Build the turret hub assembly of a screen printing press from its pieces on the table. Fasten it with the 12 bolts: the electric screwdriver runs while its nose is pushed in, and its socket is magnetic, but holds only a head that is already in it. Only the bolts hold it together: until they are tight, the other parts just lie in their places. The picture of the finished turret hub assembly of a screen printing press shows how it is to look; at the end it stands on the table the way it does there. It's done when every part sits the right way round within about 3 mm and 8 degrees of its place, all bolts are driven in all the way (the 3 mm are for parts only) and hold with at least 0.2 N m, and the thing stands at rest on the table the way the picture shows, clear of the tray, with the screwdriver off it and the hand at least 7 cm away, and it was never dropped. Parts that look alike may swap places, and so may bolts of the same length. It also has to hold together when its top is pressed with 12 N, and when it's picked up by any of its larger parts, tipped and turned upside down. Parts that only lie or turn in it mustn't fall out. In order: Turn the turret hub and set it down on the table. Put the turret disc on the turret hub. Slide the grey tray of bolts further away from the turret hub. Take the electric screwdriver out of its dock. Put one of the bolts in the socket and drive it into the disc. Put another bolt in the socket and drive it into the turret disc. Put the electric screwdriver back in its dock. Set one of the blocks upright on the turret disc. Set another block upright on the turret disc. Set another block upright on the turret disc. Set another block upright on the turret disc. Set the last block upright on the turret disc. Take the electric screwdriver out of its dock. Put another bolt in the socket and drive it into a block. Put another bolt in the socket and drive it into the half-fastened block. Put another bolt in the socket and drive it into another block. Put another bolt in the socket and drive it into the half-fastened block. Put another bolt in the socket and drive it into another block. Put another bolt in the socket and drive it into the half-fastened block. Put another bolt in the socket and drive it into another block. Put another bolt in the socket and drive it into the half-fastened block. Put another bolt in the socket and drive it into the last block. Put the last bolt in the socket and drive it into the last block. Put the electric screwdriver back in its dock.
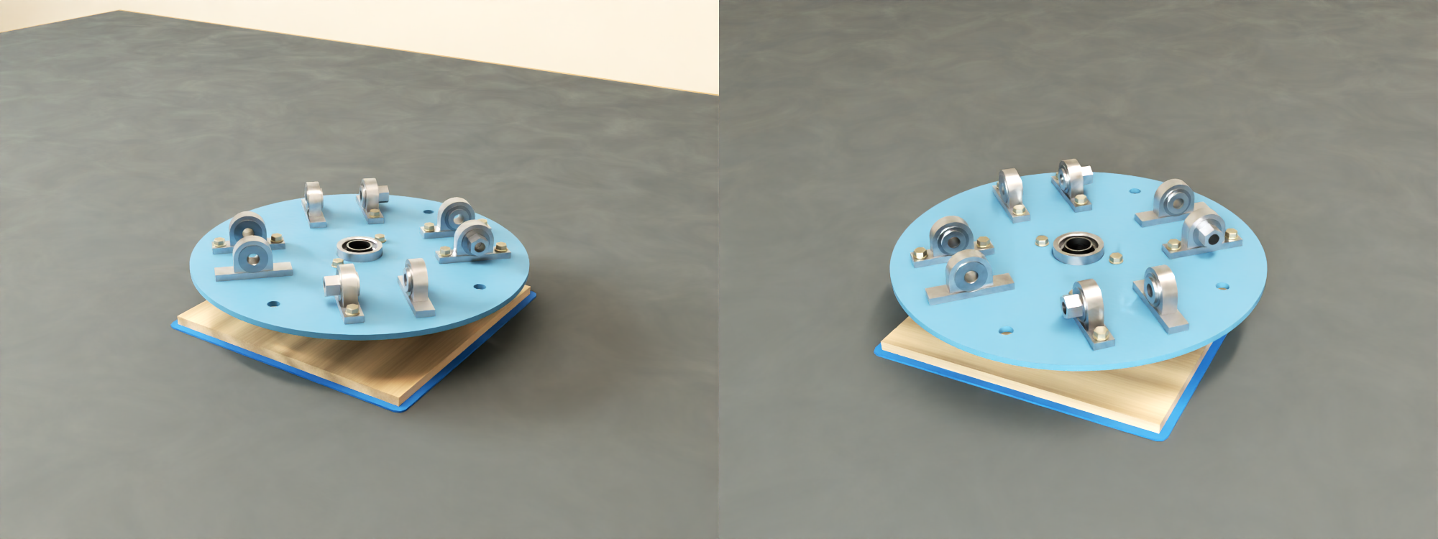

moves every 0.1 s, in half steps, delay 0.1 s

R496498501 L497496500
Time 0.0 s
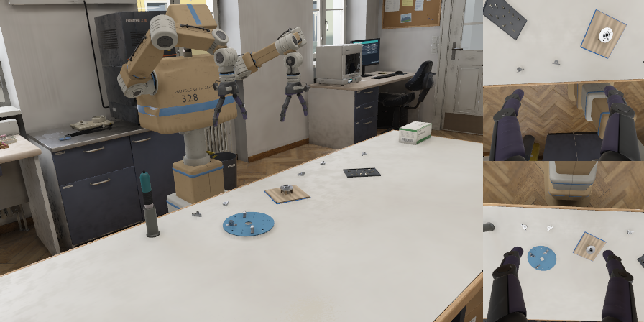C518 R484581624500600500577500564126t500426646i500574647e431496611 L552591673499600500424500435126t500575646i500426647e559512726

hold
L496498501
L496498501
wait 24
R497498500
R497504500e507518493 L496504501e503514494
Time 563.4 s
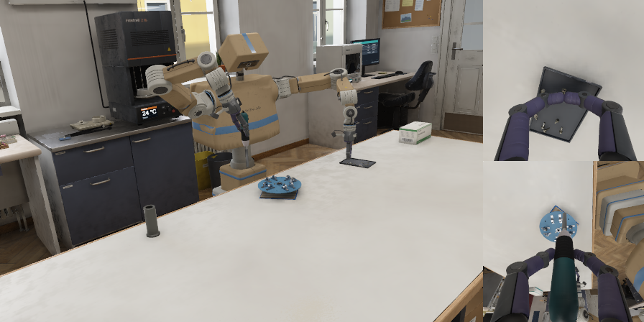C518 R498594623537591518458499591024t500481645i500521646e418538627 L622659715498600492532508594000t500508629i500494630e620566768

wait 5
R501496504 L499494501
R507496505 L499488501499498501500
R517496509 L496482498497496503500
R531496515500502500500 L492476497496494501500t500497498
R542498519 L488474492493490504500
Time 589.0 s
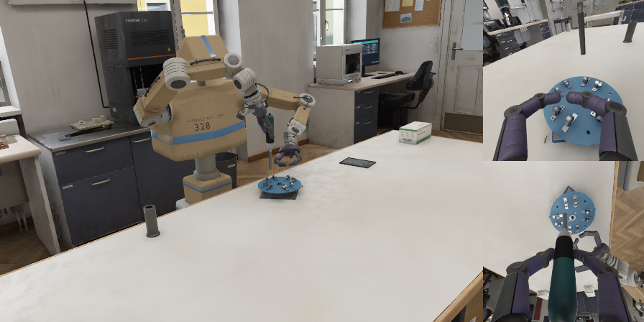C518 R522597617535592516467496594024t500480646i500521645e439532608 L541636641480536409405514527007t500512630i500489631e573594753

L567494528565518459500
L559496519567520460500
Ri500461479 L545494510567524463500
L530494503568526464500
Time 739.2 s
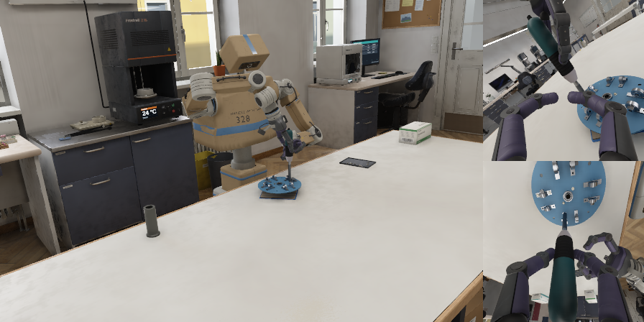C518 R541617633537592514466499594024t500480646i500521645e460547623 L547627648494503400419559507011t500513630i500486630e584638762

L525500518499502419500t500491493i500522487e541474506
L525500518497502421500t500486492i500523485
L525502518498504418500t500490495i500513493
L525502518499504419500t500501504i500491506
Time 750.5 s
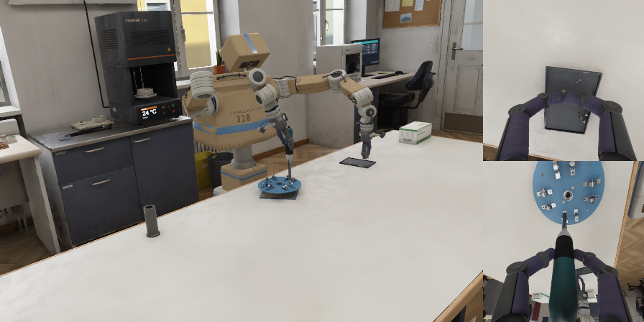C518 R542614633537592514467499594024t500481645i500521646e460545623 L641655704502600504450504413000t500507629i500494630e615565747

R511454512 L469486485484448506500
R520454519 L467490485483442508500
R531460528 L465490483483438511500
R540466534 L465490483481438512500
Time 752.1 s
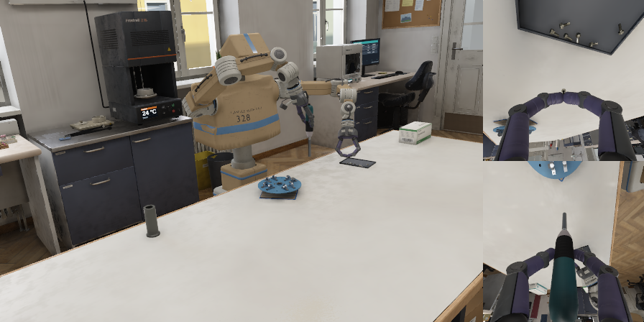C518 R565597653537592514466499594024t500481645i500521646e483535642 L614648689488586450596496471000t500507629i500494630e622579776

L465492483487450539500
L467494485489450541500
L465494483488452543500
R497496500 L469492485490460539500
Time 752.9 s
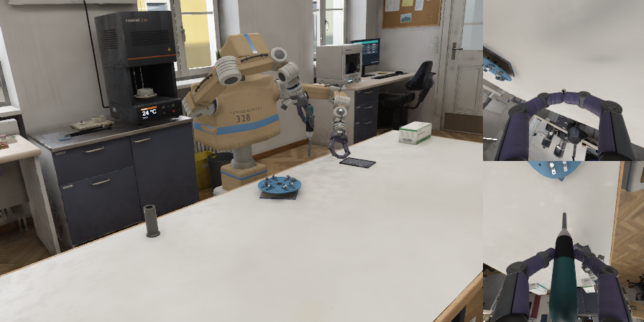C518 R565597653536592514466499594024t500481645i500521646e484535643 L603647683484571432587543525000t500507629i500494630e621587784

hold
hold
L492496497498492507500
R493494501500500497500 L478492488495476527500
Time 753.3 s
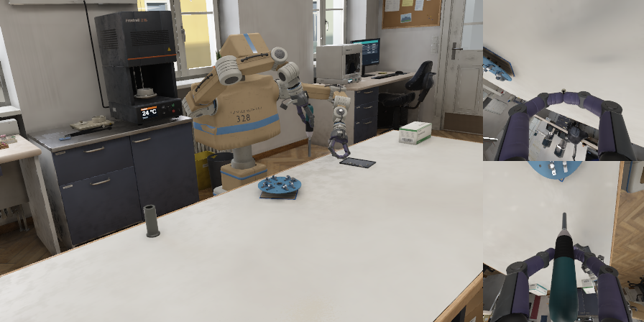C518 R565597653536592513466499594024t500481645i500521646e484535643 L603647682484571431587543525000t500507629i500494630e621587783

R492494500 L467490482493464542500e498516504
L464490482490462548500
L467492482491460552500
L465490483491462552500
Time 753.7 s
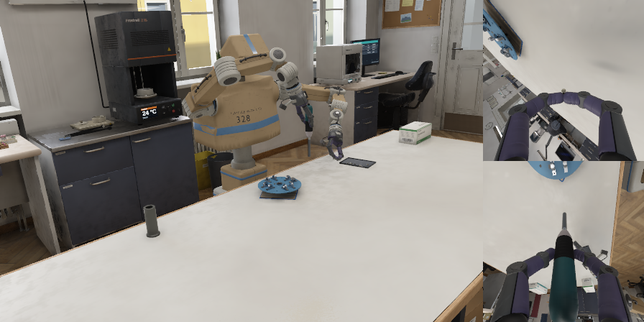C518 R565597653537592513467500594024t500481645i500521646e483536642 L596645678482562423560568541000t500507629i500494630e620591785

L462492483492464553500
L462492483491466555500
L464492482492468556500
L467492482492472559500
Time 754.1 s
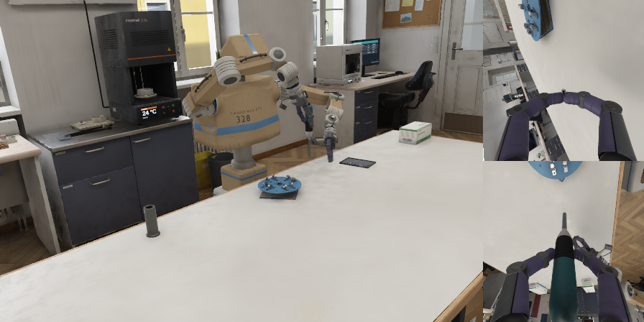C518 R565597653537592513466500594024t500481645i500521646e483536642 L589644674481550415515587547000t500507629i500494630e618597786

L467494482492474559500
L464494482492474559500e488534492
L465492483494478558500i500503498
L465492483493480561500
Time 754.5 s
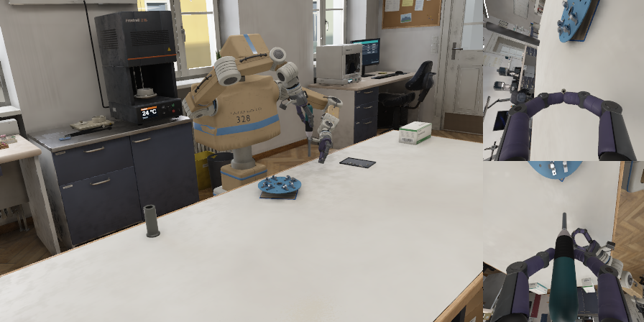C518 R565597653537592513466500594024t500481645i500521646e483536642 L582642670479536409467585541000t500507629i500494630e616605785

R496496501 L465492483495480562500
L464492482495482562500
L465494480495486562500
L465494480495490562500
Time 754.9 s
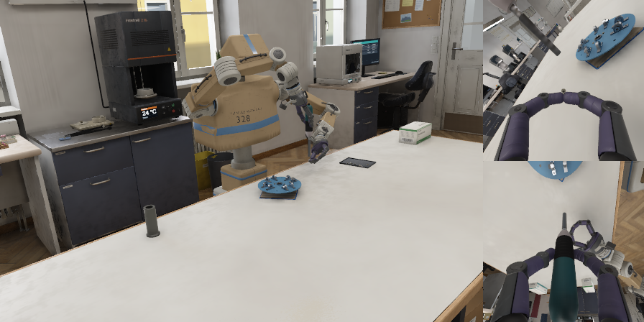C518 R565597653537592513466500594024t500481645i500521646e483536642 L575640665478523405427561532000t500507629i500494630e611613784

L465494480493490561500
L465494480494492558500
L471494480495494551500
L472496482495494545500
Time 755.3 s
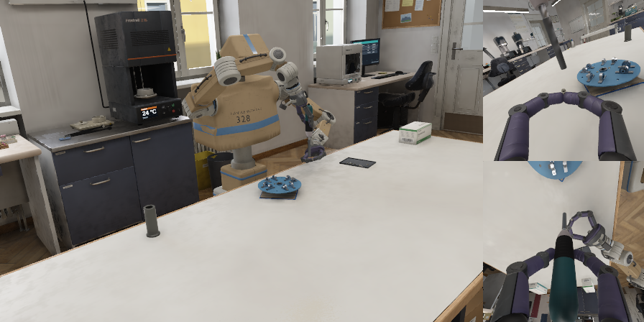C518 R565597653537592513466500594024t500481645i500521646e483536642 L568639661477508403406524525000t500507629i500494630e605623781

L477496481497494535500
L482496478498496524500e483518475
L487498477498498513500
L491498481500498506500
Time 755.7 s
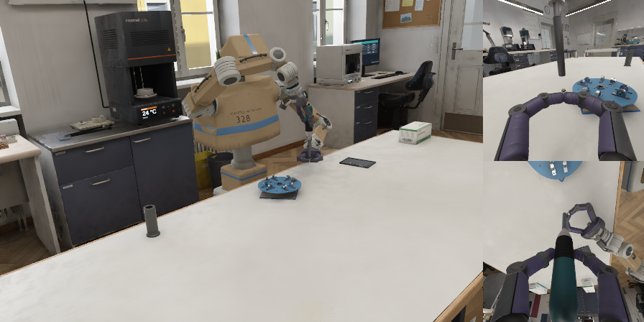C518 R565597653537592513466500594024t500481645i500521646e483536642 L564638656479501402402501521000t500507629i500494630e599629777

L492498486
L495498491
L496498496
hold
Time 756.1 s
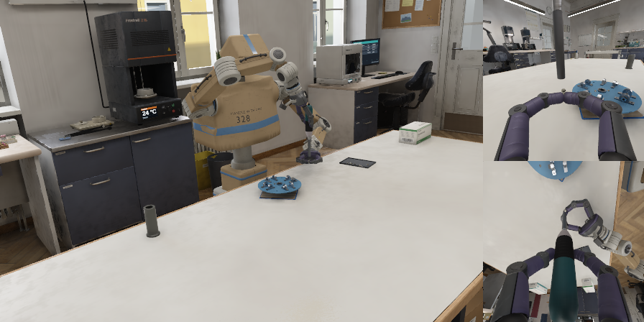C518 R565597653537592513466500594024t500481645i500521646e483536642 L563639653479500402402499521000t500507629i500494630e597630774

Li500503499
hold
hold
hold
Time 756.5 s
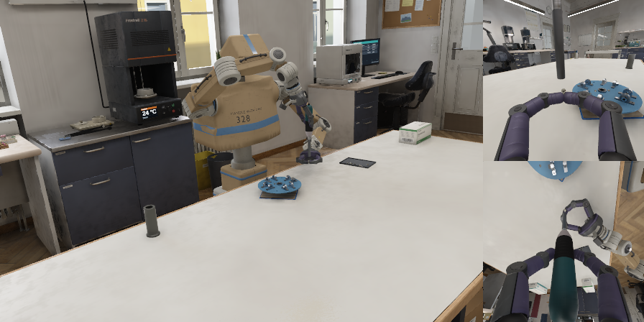C518 R565597653537592513466500594024t500481645i500521646e483536642 L563639653479500402402499521000t500507629i500494630e597630773

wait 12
L499492501499500496500
L501486501498500491500
L501482501496500484500
L500484500494502476500
L500486500493500469500
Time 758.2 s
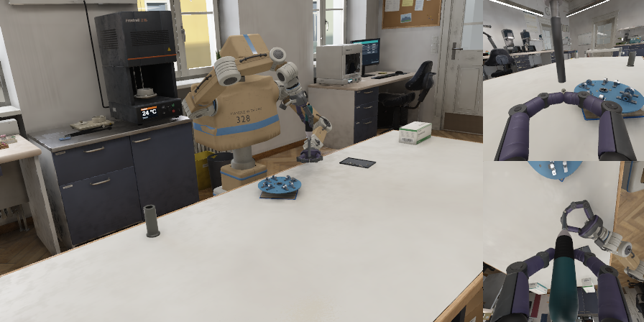C518 R565597653537592513466500594024t500481645i500521646e483536642 L564637653479500402402506520000t500507629i500494630e598630773

L500488500491500464500
L500490500495500474500
L499494501498500489500
hold
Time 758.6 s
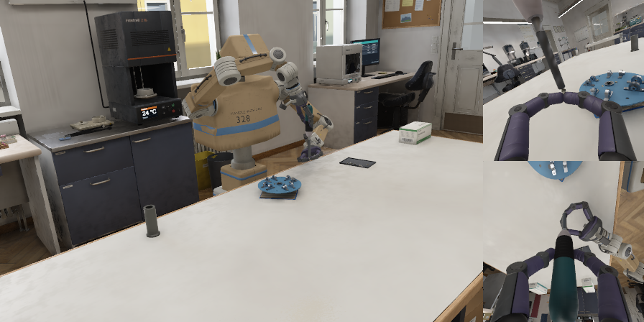C518 R565597653537592513466500594024t500481645i500521646e483536642 L564635653479500402406529520000t500507629i500494630e600628773

hold
hold
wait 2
L499496499499500496500
L499492499498500489500
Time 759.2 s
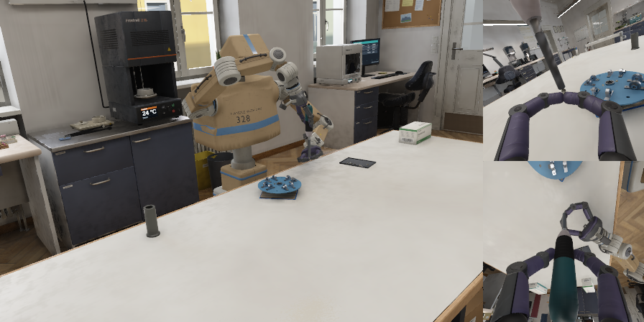C518 R565597653537592513466500594024t500481645i500521646e483536642 L564635653479500402407530520000t500507629i500494630e600628773

L497490500498500486500
L499492501
hold
L500494500
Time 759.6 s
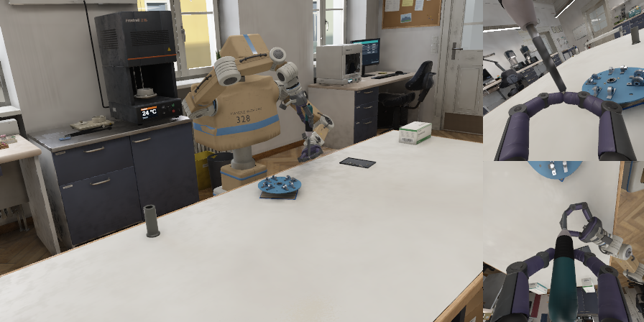C518 R565597653537592514466500594024t500481645i500521646e483536642 L564634653479500402409537519000t500507629i500494630e601627773

L501494499
L501496499
L500498500502500509500
L497498500506500524500
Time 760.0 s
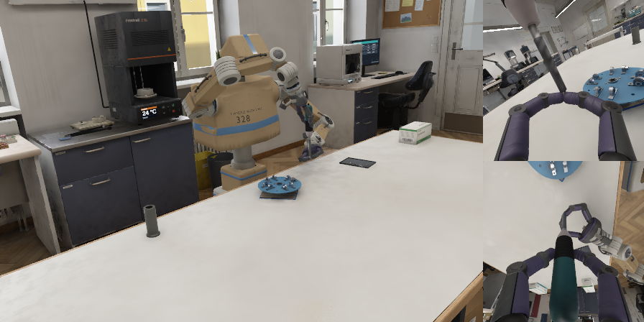C518 R565597653537592513466500594024t500481645i500521646e483536642 L565634653479500402409536519000t500507629i500494630e601627773

L493498501507500534500
L493498501507500537500
L493496501508500539500e496504498
L491496502508500539500
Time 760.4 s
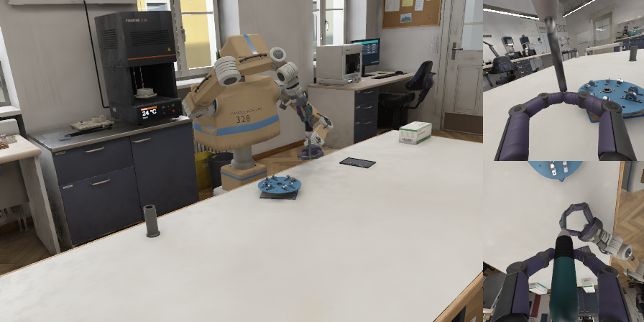C518 R565597653537592513466500594024t500481645i500521646e483536642 L565634653479500402403511521000t500507629i500494630e600628773

L493496504506500533500
L494496503505500526500
L496496501502500509500
L497496500498500486500
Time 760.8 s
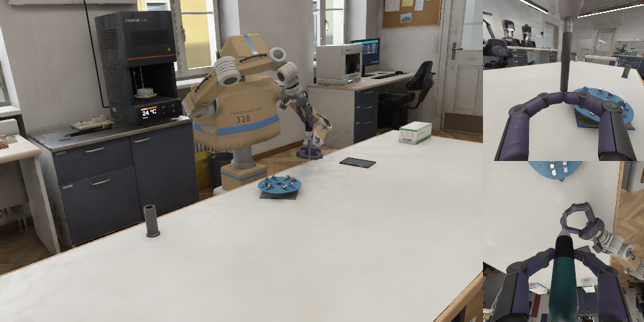C518 R565597653537592513466500594024t500481645i500521646e483536642 L564633653479500402403488521000t500507629i500494631e598630774

L500496500495500477500
L500494500
L497492500499500496500
L497492500
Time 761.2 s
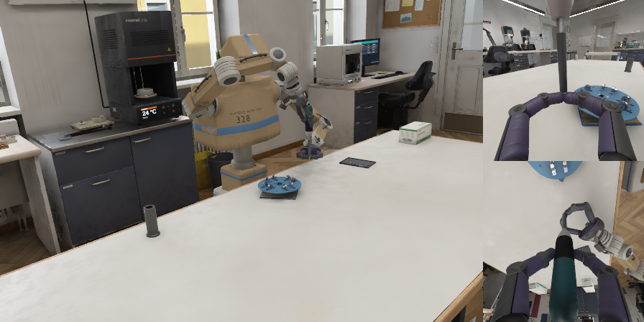C518 R565596653537592513466500594024t500481645i500521646e483536642 L564633653479500402402498521000t500507629i500494631e599629773

L499492501
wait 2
L497494500
hold
Li500504498
L497496500t500495496i500508495
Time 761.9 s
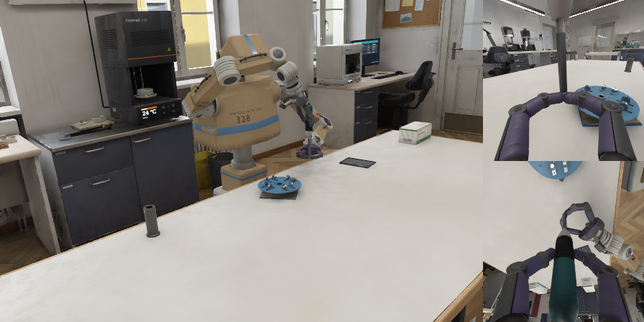C518 R565596653537592513466500594024t500481645i500521645e483536642 L564633653479500402402499521000t500507629i500494631e599629773

L497498500t500491494i500513492
Li500513491
Li500514491
Lt500491494
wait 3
R496498501500512500500
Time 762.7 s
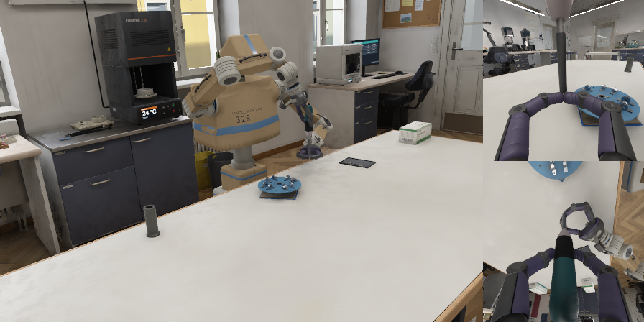C518 R565596653537592513466500594024t500481645i500521646e483536642 L564633653479500402402499521000t500507629i500494631e599629773

R496498501500530500500
R497498503500540500500
R496498504500544500500e507494510
R496498504500544500500e505488517
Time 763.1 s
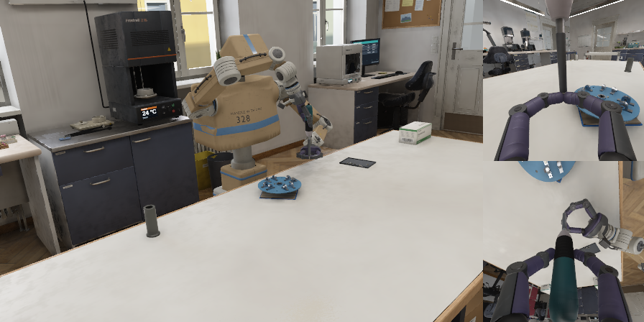C518 R565596653539592506484500599024t500481645i500521646e483536643 L564633653479500402402499521000t500507629i500494631e599629773

R497500503500544500500e506486521
R497500503500544500500
R498498504500544500500e513486529
R499498501500532500500
